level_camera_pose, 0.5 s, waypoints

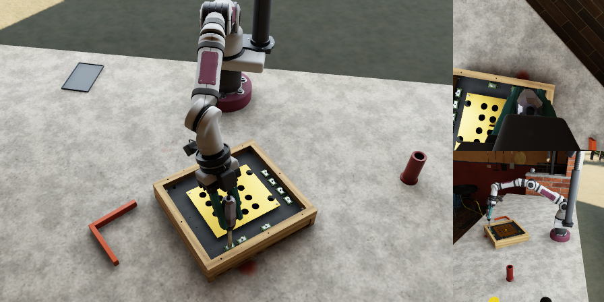R 10 795 541, 21 94 -27, -81 1 -59, 29. Camera 966, 0 73 68, 100 0 0
R502699385521594473419501441029

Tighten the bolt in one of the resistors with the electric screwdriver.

R502700385521594473419501441000
